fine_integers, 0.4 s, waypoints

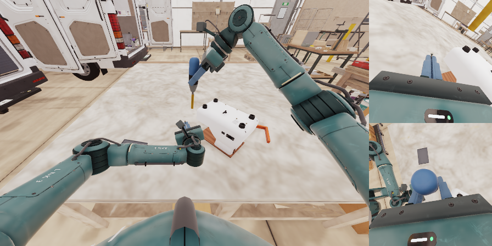R 569 -30 378, 9 61 -79, 99 -15 0, 36. L 559 -7 165, 97 13 -22, 18 -96 22, 2. Base. Head 0 40. Camera 115 0 549, 77 0 -64, 0 -100 0
56932,-2987,37778,-19874,-17093,-6866,3585,55884,-676,16453,23718,4275,19270,179,0,0,0,9,6980

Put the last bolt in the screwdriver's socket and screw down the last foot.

56977,-2918,36640,-19868,-17093,-6886,2625,55863,-2777,19640,23282,27,20201,0,-3,-17,-1,12,6988
